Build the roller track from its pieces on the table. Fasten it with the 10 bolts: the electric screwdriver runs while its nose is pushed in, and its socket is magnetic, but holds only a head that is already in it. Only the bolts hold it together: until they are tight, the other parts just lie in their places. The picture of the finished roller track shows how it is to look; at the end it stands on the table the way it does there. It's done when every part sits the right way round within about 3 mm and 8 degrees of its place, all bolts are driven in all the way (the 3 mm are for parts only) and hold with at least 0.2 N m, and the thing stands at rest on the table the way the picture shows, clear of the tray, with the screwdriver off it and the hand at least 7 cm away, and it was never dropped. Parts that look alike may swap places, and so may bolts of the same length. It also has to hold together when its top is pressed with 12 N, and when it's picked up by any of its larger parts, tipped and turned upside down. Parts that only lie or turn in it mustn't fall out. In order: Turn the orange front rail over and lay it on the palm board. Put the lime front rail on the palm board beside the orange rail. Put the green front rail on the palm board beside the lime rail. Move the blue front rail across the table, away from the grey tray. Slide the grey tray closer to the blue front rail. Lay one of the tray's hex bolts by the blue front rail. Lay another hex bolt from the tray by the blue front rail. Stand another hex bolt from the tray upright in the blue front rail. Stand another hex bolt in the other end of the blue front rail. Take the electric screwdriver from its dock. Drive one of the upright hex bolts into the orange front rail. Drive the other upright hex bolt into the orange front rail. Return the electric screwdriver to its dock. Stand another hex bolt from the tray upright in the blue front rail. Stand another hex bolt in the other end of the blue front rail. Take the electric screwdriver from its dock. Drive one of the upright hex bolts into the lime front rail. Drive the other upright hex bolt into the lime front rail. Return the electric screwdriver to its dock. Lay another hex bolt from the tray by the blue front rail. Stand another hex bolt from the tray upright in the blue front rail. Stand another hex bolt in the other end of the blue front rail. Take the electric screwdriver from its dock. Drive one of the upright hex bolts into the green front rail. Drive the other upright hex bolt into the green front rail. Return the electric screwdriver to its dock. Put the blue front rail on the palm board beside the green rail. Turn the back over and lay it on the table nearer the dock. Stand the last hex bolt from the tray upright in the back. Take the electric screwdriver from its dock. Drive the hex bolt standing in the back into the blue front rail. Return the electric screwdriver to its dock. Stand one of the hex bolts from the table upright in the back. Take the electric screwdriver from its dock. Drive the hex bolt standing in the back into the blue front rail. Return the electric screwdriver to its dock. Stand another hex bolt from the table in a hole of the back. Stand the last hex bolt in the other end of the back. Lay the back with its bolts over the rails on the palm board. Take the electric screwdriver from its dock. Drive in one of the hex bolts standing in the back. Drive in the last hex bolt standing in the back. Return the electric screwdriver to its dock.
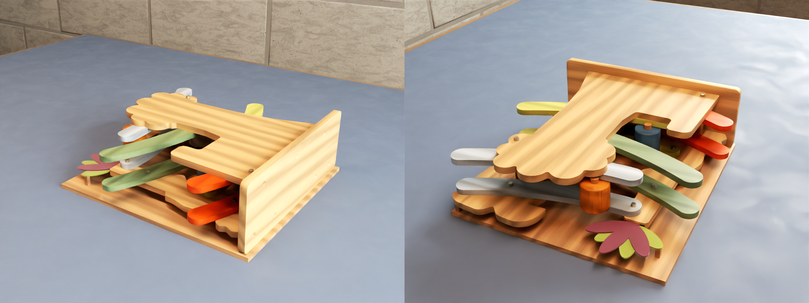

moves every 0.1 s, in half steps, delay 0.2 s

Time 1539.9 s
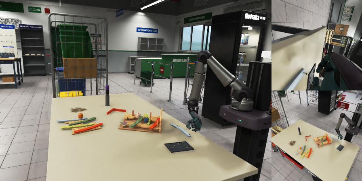C513 R595631545434556451561502421004t518533606i518561608m507543574r490540566l478539559e620511585

R503444499
R501426503
R499416502
R499418502
